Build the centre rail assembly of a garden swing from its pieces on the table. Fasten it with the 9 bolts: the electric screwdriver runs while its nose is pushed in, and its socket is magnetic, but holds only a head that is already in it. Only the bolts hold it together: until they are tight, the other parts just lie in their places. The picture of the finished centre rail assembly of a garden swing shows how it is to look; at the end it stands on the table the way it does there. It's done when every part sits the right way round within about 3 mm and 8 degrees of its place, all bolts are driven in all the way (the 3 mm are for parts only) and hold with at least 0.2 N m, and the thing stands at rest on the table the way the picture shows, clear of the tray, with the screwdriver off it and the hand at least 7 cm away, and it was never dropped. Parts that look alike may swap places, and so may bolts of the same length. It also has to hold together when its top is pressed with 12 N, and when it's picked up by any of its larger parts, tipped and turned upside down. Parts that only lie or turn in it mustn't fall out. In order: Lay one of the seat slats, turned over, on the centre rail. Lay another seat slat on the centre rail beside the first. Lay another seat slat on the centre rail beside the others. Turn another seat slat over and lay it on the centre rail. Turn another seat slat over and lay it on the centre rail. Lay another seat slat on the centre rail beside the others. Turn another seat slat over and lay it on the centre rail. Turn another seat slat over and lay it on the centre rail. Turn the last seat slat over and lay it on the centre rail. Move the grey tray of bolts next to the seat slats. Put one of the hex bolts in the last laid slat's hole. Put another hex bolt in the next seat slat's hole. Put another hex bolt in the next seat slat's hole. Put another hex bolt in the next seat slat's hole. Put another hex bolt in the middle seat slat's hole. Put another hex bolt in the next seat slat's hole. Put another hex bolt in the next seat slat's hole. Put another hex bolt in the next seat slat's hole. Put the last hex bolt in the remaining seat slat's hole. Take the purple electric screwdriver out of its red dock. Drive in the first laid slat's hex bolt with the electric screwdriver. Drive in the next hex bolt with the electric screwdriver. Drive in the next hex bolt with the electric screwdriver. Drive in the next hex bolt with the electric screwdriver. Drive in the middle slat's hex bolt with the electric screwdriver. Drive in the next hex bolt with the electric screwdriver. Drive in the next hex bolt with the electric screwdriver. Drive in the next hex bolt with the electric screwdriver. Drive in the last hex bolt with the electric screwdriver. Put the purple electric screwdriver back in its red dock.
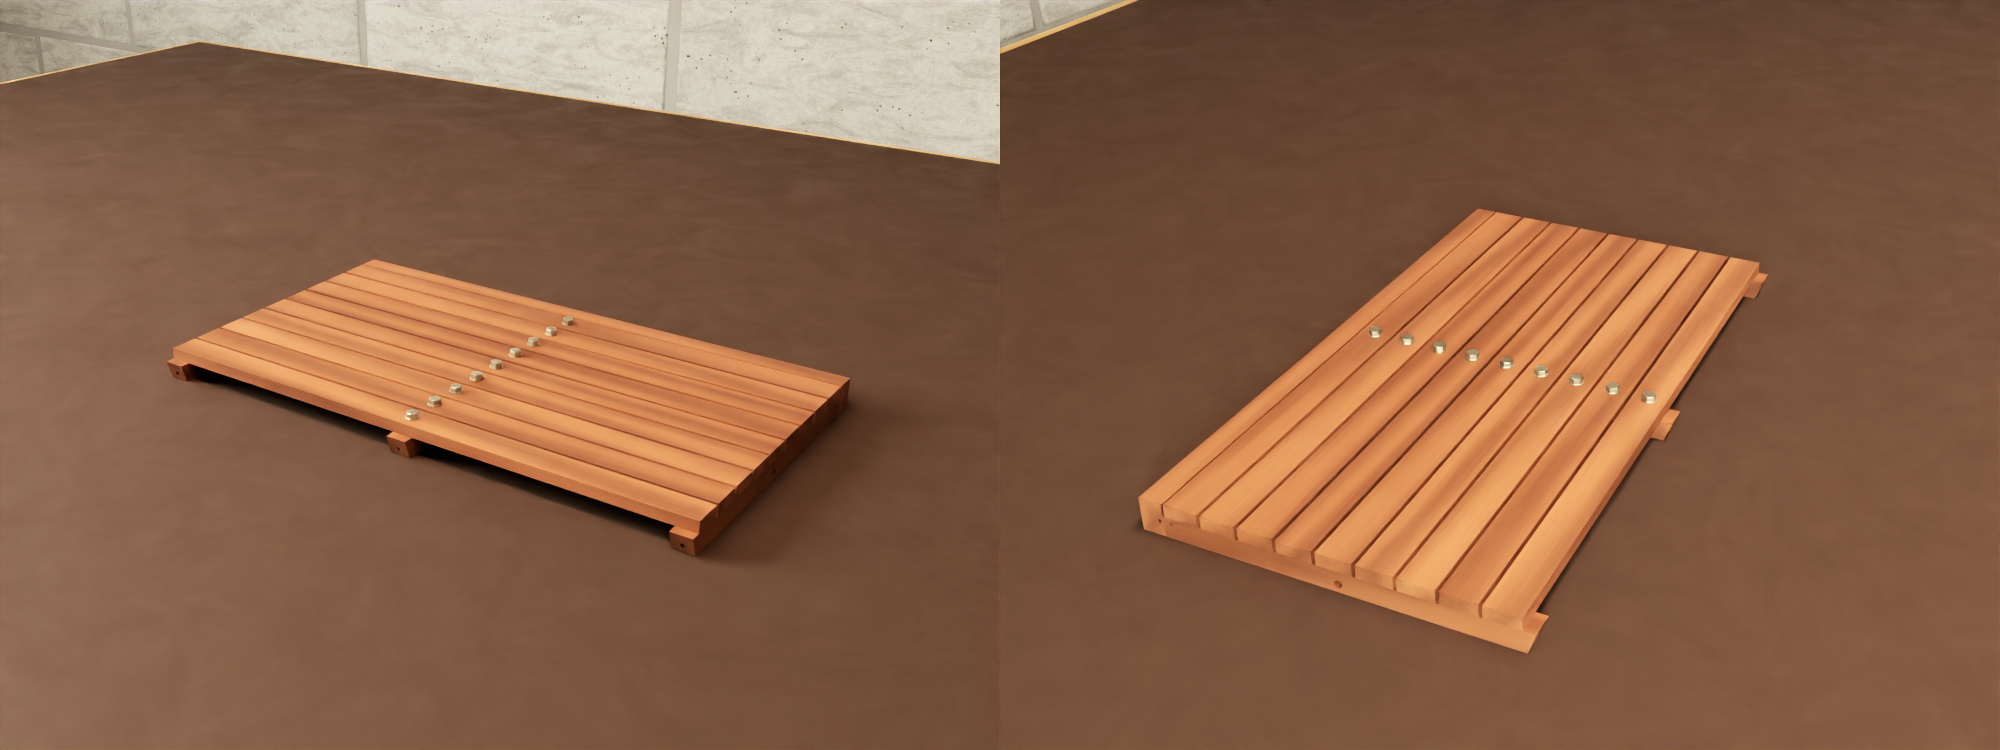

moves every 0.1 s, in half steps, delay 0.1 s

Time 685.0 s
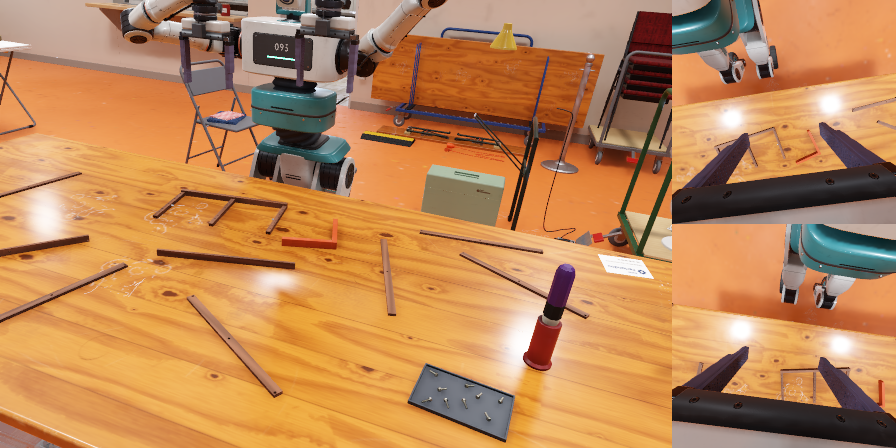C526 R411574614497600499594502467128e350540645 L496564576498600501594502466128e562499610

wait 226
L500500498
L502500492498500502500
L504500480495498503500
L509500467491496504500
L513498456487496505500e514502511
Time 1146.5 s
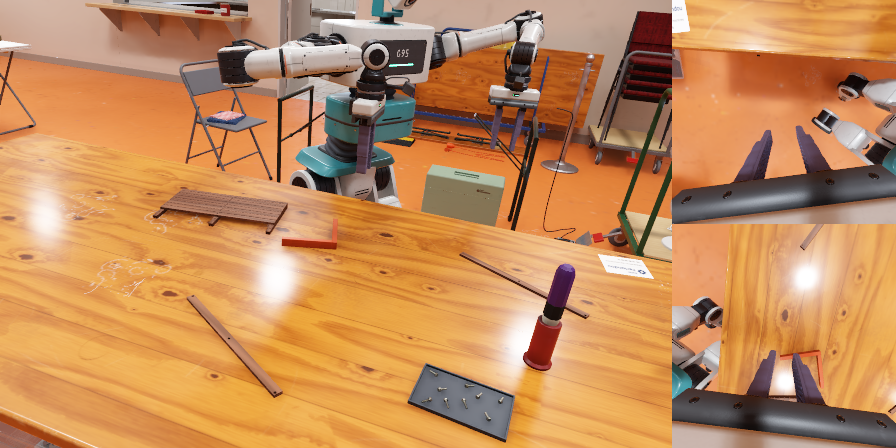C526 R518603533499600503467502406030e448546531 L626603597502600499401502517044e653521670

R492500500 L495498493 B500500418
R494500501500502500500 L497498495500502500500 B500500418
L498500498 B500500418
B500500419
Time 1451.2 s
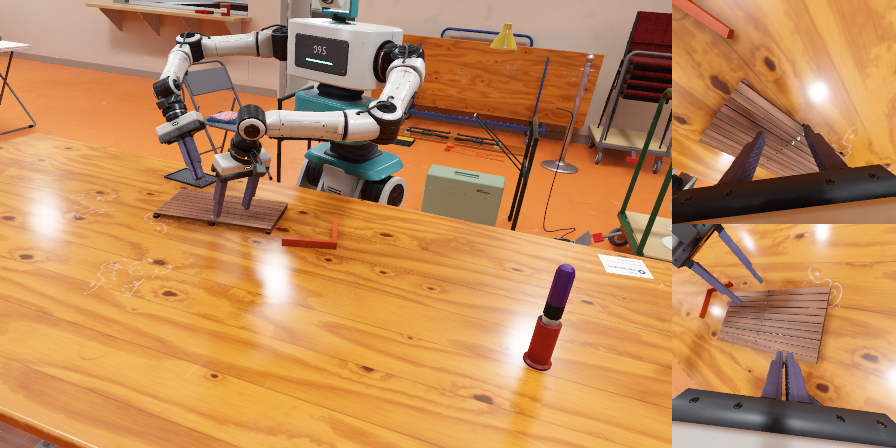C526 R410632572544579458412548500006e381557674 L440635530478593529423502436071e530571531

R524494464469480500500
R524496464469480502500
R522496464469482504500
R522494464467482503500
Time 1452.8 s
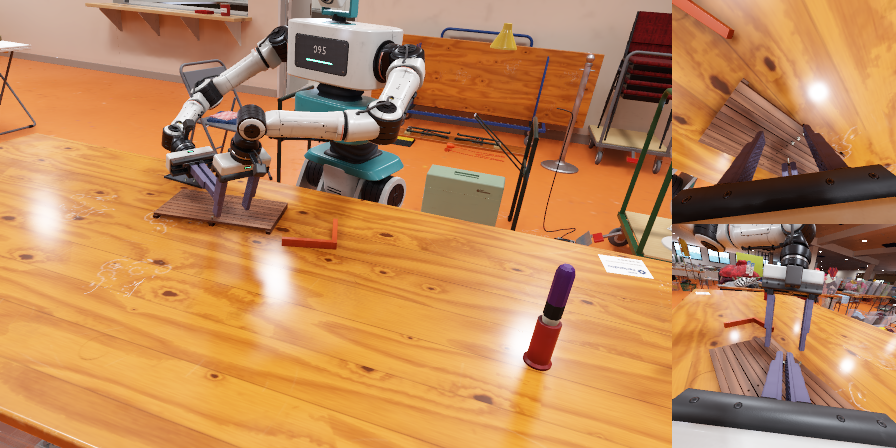C526 R430629541564531430426502433006e396592664 L440635530478593529423502436071e530571531

R508516493
R503512496
R500508500
R500504500
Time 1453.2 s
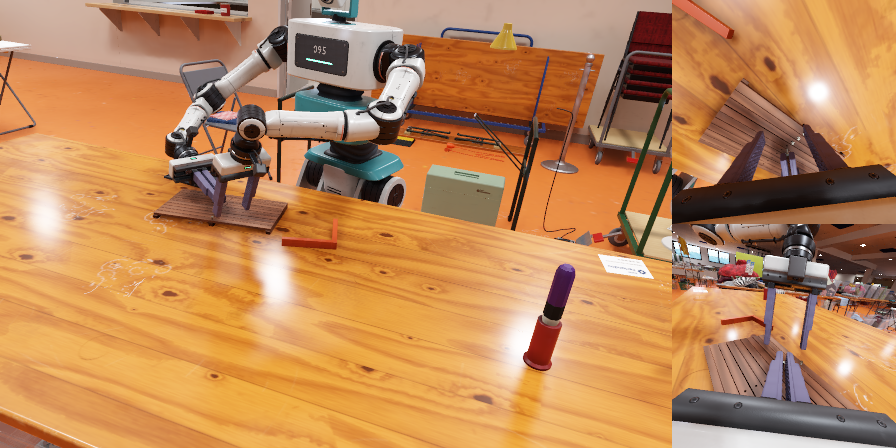C526 R432632540564530429425500433006e398595662 L440635530478593529423502436071e530571531

R500502500
hold
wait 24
R500502500
R500504500
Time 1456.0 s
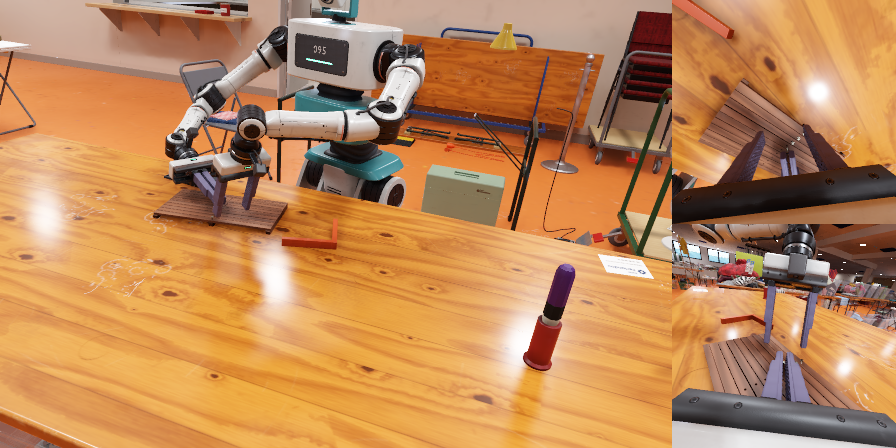C526 R432633540564530429425500433006e398595662 L440635530478593529423502436071e530571531

R500504502
R500504502
R500504502
R500506500
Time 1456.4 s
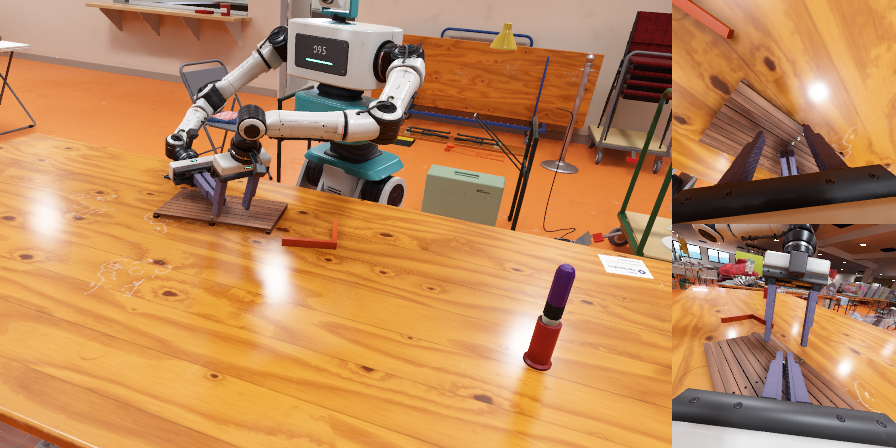C526 R432634540564530429425500433006e399595662 L440635530478593529423502436071e530571531

hold
R500504500
R500504500
R500504500
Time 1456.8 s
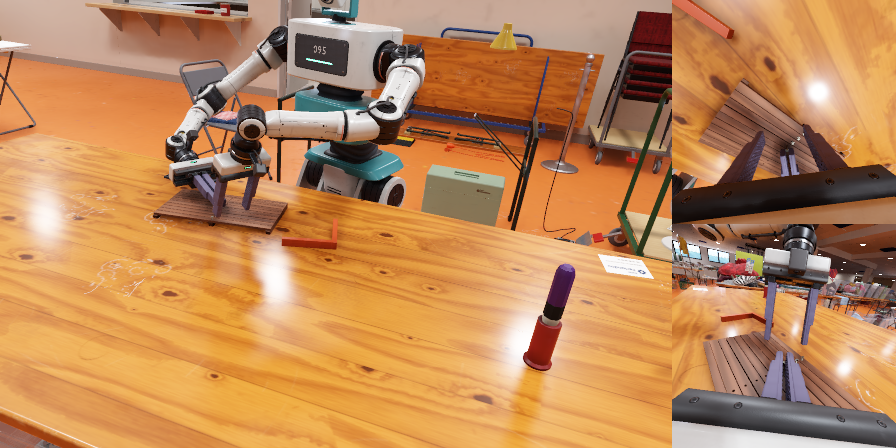C526 R432635540564530429425500433006e399596662 L440635530478593529423502436071e530571531

R500504500
hold
hold
hold
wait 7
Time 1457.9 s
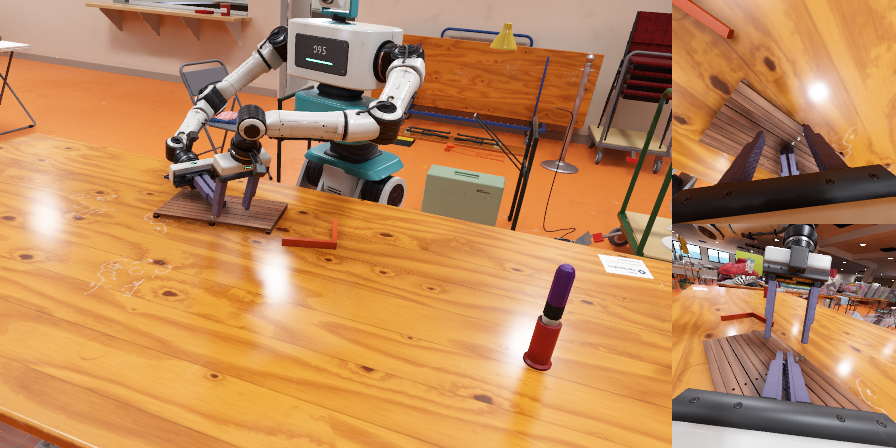C526 R432635540564530429425500433006e399596662 L440635530478593529423502436071e530571531

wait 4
R500502500
R500506498
R500508498
R500506500
hold
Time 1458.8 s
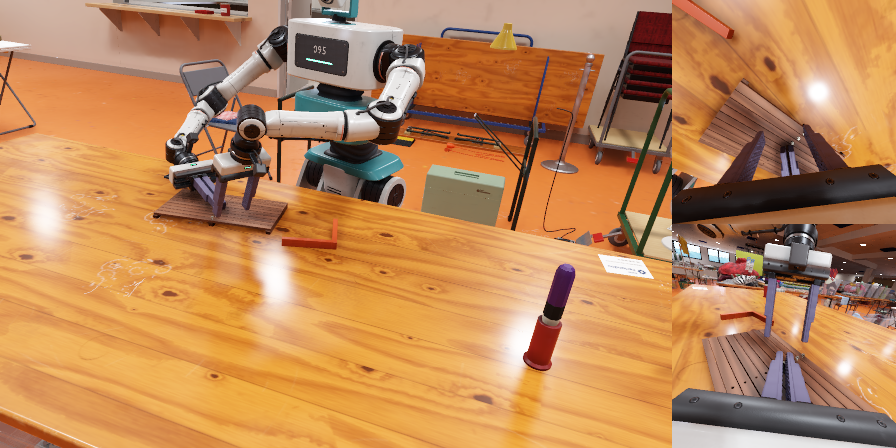C526 R432636540564530429425500433006e400597662 L440635530478593529423502436071e530571531

R500502500500500500514
R500502500500500500504
hold
hold
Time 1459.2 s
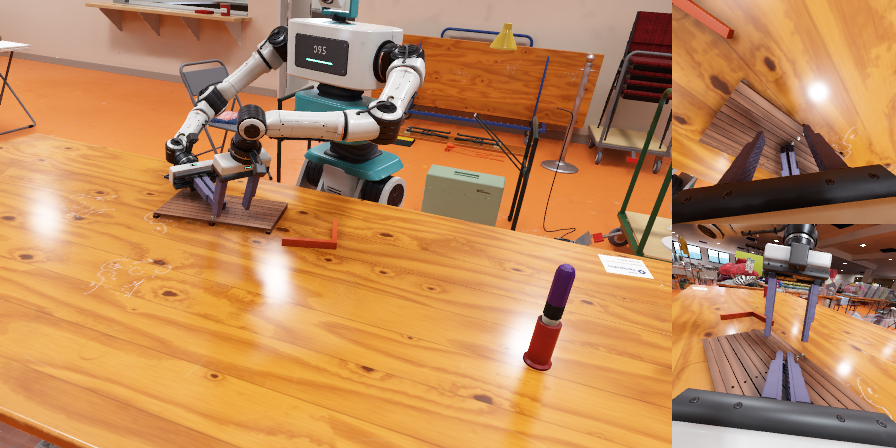C526 R432637540564530429425500433016e400597662 L440635530478593529423502436071e530571531

R500496500
R500488500
R500480502 L501500504
R498476502 L503500513
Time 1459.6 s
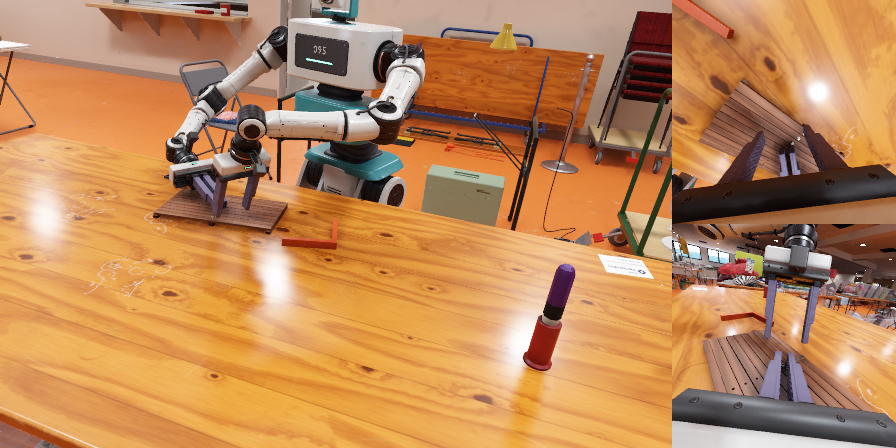C526 R432635540564530429425500434010e400596662 L440635531478593529423502436071e530571531

R498474502500498502500 L504500519
R497470504e483476505 L504500519
R494466507499498506500 L503500513
R492468511497496516500
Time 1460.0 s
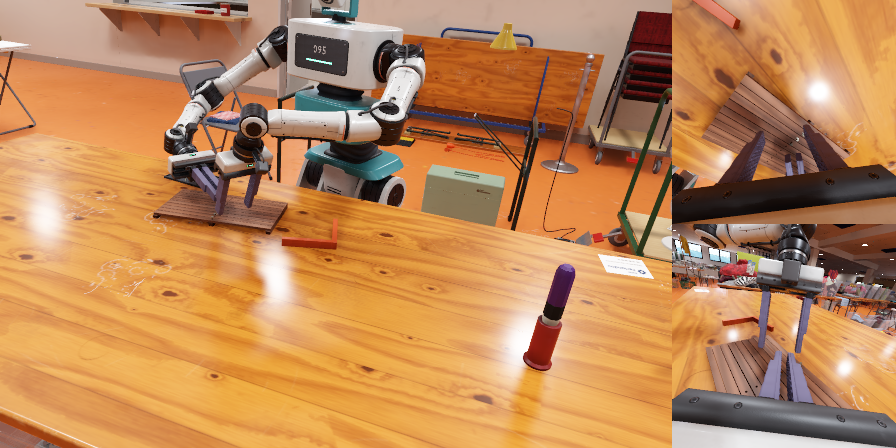C526 R431629541564531429426499433010e397593663 L441635534478593529423502436071e532572530

R488478518495492525500
R483490523493488533500 L500500502
R480500528494486540505
R477504532493482543500
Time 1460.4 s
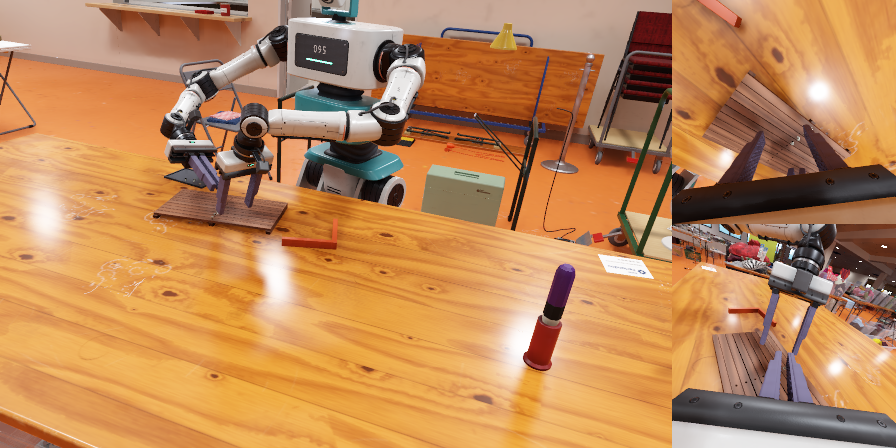C526 R428625545561541432433480429010e392586667 L441635535478593529423502436071e532572530

R477506534493480545500
R477508534493478543500
R477508534493476542506
R477506534493476542500
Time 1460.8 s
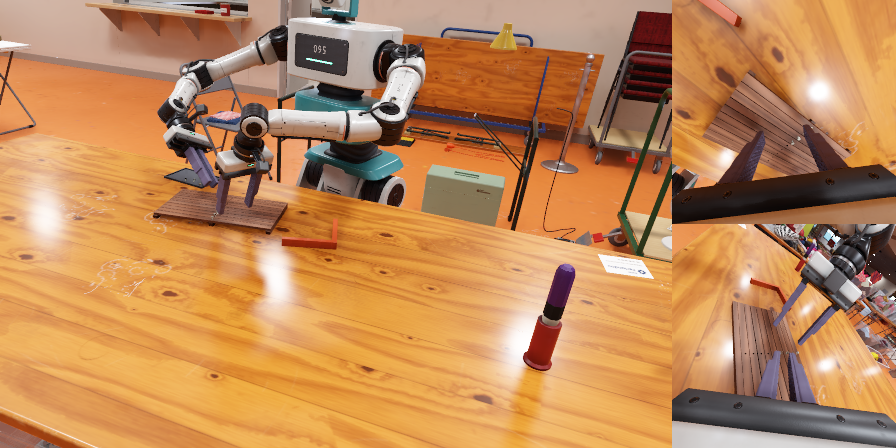C526 R423626552554557438456456422016e387579671 L441635535478593529423502436071e532572530

R477506534495474542497
R477506532498472540500
R477506534498472540500
R477504534498470538500
